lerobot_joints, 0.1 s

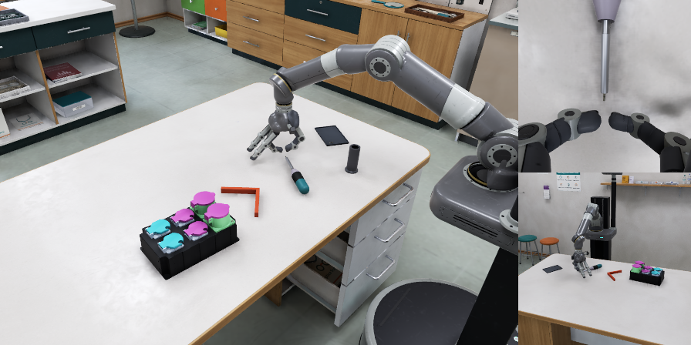R joints -16 57 -15 66 -7 70 -74, 743 82 35, -2 -4 -100, 57 82 -5, 9, tips 0 -17 158, 30 125 157, 0 15 160, -30 124 157. Torso joints 680. Base. Camera -129 1197 915, 55 -61 -57, -74 -67 1
{"j1.pos": -15.9, "j2.pos": 56.9, "j3.pos": -14.9, "j4.pos": 66.5, "j5.pos": -7.4, "j6.pos": 70.3, "j7.pos": -73.6, "grip.pos": 6, "thumb_x.pos": 0.0, "thumb_y.pos": -16.7, "thumb_z.pos": 157.6, "index_x.pos": 30.3, "index_y.pos": 125.0, "index_z.pos": 156.7, "middle_x.pos": 0.0, "middle_y.pos": 15.2, "middle_z.pos": 159.8, "ring_x.pos": -30.3, "ring_y.pos": 124.5, "ring_z.pos": 157.0, "t1.pos": 680.0, "forward.pos": 0.0, "left.pos": 0.0, "turn_left.pos": 0.0}

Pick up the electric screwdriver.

{"j1.pos": -15.9, "j2.pos": 55.4, "j3.pos": -15.1, "j4.pos": 66.0, "j5.pos": -8.5, "j6.pos": 72.7, "j7.pos": -74.3, "grip.pos": 6, "thumb_x.pos": 0.0, "thumb_y.pos": -16.8, "thumb_z.pos": 157.4, "index_x.pos": 30.3, "index_y.pos": 124.4, "index_z.pos": 156.9, "middle_x.pos": 0.0, "middle_y.pos": 14.8, "middle_z.pos": 159.8, "ring_x.pos": -30.3, "ring_y.pos": 124.4, "ring_z.pos": 157.0, "t1.pos": 679.9, "forward.pos": 0.0, "left.pos": 0.0, "turn_left.pos": 0.0}
